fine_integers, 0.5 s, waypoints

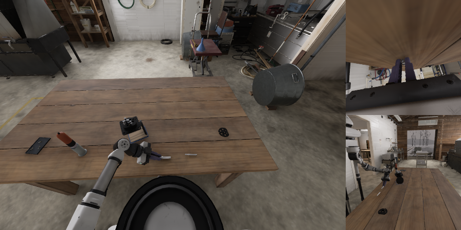R 549 64 776, -2 -76 -64, 100 -3 0, 10. Base. Camera 249 -4 1479, 67 -3 -75, -5 -100 0
54915,6394,77587,17306,16818,-8009,984,0,0,0

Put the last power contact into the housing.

55020,6485,79459,17364,16879,-7942,22,-4,24,0
